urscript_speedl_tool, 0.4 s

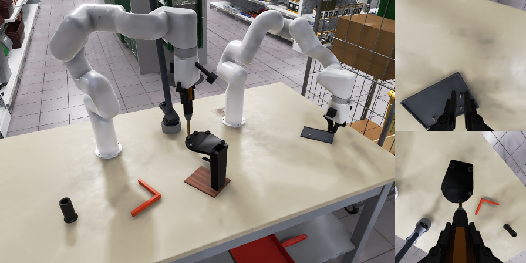R -46 474 941, -1 100 0, -45 0 -89, 30. L 633 804 1215, -1 100 0, 56 0 -83, 13. Camera 856, -1 55 83, 100 3 0

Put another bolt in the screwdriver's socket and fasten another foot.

speedl(in_tool([-0.007, -0.001, 0.000, 0.00, 0.00, 0.00]), a=5) # right
rq_move(197) # right
speedl(in_tool([0.000, 0.000, 0.000, 0.00, 0.00, 0.00]), a=5) # left
rq_move(218) # left
